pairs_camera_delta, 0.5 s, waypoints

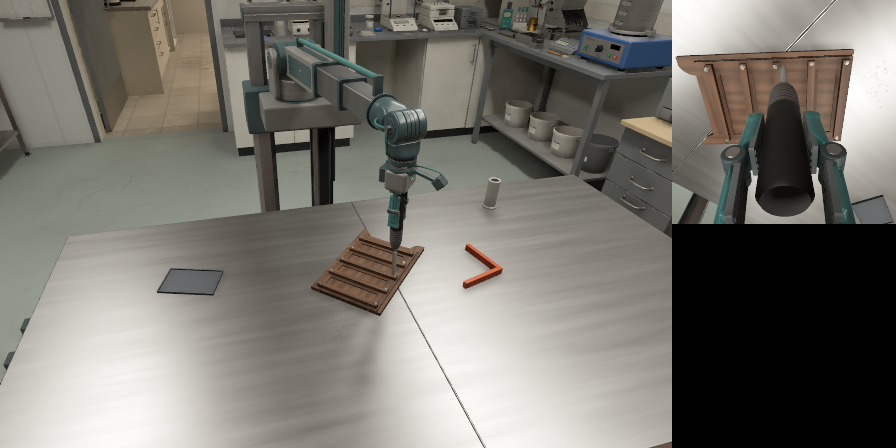R 146 -16 1052, 0 83 55, -49 48 -72, 31. Base. Camera 773, 0 -84 -55

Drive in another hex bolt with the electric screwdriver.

position x=+6 y=-6 z=+12 grip=-31 | base forward=+0 left=+0 turn_left=+0.0
